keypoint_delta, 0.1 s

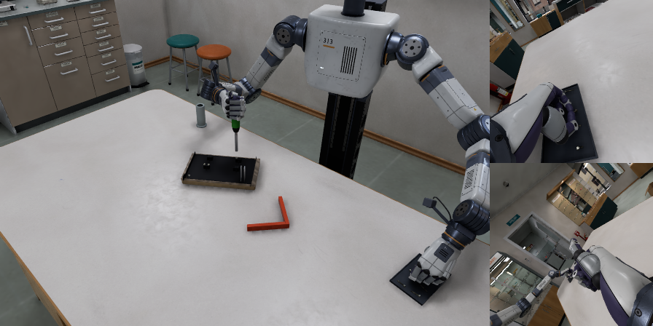R 27 574 1127, 95 -4 -31, -31 -3 -95, 0, tips 54 100 78, 23 34 62, 5 30 65, -11 33 71, -28 43 75. L 466 858 653, -19 97 16, 67 1 74, 0, tips 18 -40 106, 19 -53 108, 7 -44 66, -10 -42 60, -21 -41 54. Base. Camera 856, 0 59 81, 100 0 0

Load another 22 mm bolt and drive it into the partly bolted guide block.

R500499500501501500501501500t500500500i499501499m500503496r500502497l500500499 L501491500500500500500500500t501498499i501502499m500500500r500500500l500500500 B500500500
